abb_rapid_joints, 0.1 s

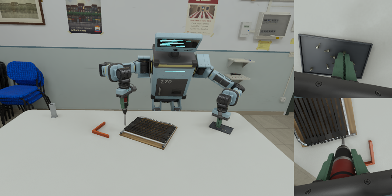R joints 122 61 -85 98 -87 98 -24, 516 -368 193, -1 0 -100, 88 -48 -1, 37. L joints 76 52 -56 108 -114 96 2, 472 292 15, -1 -1 -100, -70 -71 1, 2. Torso joints 376. Base. Camera 1504 -263 654, -92 3 -38, 3 100 2
T_ROB_R: MoveAbsJ [122.5,60.9,-85.0,98.0,-87.4,97.7,-24.4], vmax, fine, tool0;
T_ROB_R: g_MoveTo 37.3;
T_ROB_L: MoveAbsJ [76.1,52.3,-55.9,108.3,-113.8,95.6,2.3], vmax, fine, tool0;
T_ROB_L: g_MoveTo 1.9;
Set_torso [376.0];
Set_base [0.0,0.0,0.0];

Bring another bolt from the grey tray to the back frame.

T_ROB_R: MoveAbsJ [122.2,60.9,-85.1,98.6,-87.5,97.5,-23.9], vmax, fine, tool0;
T_ROB_R: g_MoveTo 0.3;
T_ROB_L: MoveAbsJ [76.1,52.3,-55.9,108.2,-113.9,95.5,2.3], vmax, fine, tool0;
T_ROB_L: g_MoveTo 3.3;
Set_base [0.0,-0.2,0.0];
